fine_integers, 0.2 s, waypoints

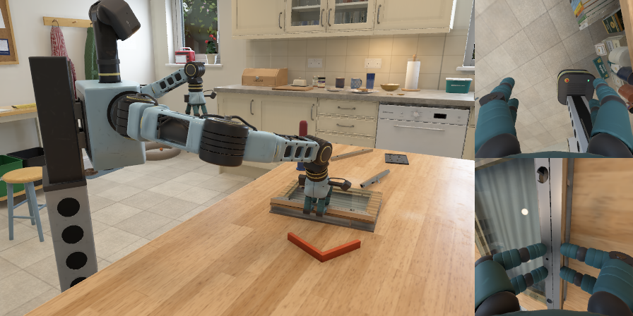R 550 -375 34, 31 22 -92, -76 -53 -38, 15, tips 19 -16 107, 19 15 108, -19 15 107, -19 -16 107. L 423 271 199, 0 0 -100, 0 -100 0, 112, tips 19 66 131, 19 -66 131, -19 -66 131, -19 66 131. Base. Camera -118 -1143 485, 44 85 -28, 89 -46 -1
55009,-37522,3366,-24682,12797,-2518,1458,1856,-1602,10743,1857,1476,10775,-1857,1477,10708,-1857,-1590,10727,42259,27077,19877,31410,51,-34,11170,1856,6610,13104,1857,-6609,13104,-1857,-6609,13104,-1857,6613,13102,0,0,0

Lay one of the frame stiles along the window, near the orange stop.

55284,-37417,3186,-24616,12746,-2531,67,1853,-1129,10426,1857,795,10407,-1857,813,10399,-1857,-688,9965,42305,27016,19927,31402,50,-44,11170,1856,6610,13104,1857,-6609,13104,-1857,-6609,13104,-1857,6613,13102,-52,-51,7
